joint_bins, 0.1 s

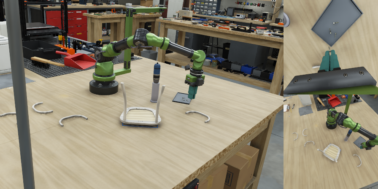R joints 6 61 57 73 -73 88 38, 468 215 55, -6 0 -100, 23 97 -1, 6. Camera 1208 -1032 596, -62 70 -36, 73 68 6

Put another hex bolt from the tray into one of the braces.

125 129 122 118 131 133 143 0
